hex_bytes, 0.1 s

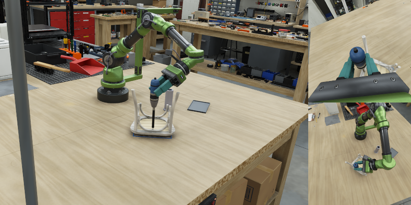R 29 393 1148, -72 59 -36, -44 0 90, 35. Camera 596, 2 36 93, 100 -6 0

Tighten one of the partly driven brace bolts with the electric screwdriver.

7E6806812800800800BB6
